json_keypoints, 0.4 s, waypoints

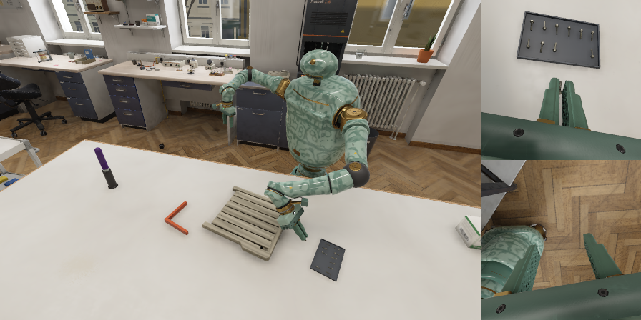R 412 -390 151, 0 0 -100, 17 -98 0, 58. L 495 451 59, -27 63 -73, 91 41 1, 6. Base. Camera 977 821 823, -39 -71 -58, -88 47 0
{"right": {"points": [411.9, -391.0, 270.9, 405.0, -352.2, 151.0, 418.4, -428.6, 150.7]}, "left": {"points": [527.8, 376.3, 147.0, 506.9, 456.7, 59.5, 483.1, 446.1, 59.3]}, "base": [0.0, 0.0, 0.000]}

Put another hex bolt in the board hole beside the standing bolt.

{"left": {"points": [557.4, 295.7, 186.7, 552.4, 332.8, 72.3, 534.1, 324.6, 72.2]}}
